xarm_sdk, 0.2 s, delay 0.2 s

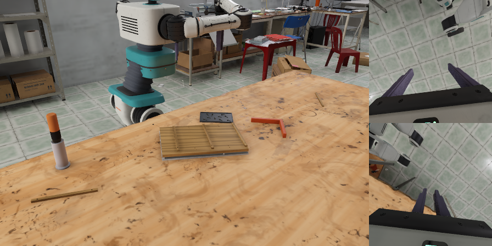R 455 -89 198, 0 0 -100, 89 46 0, 26. L 361 316 62, 0 0 -100, -98 19 0, 116. Base. Camera -733 -1331 580, 53 71 -45, 80 -60 0
right.set_servo_cartesian([455.3, -89.0, 197.8, 179.9, 0.2, 117.3])
right.set_gripper_position(170)
left.set_servo_cartesian([361.1, 316.3, 62.3, -180.0, 0.3, -101.2])
left.set_gripper_position(769)
base.move(0.0, 0.0, 0.0)

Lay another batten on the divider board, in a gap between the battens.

right.set_servo_cartesian([451.6, -106.5, 197.9, 179.7, 0.2, 115.4])
left.set_servo_cartesian([373.0, 302.4, 62.2, -180.0, 0.3, -103.6])
base.move(4.7, 0.1, 0.9)
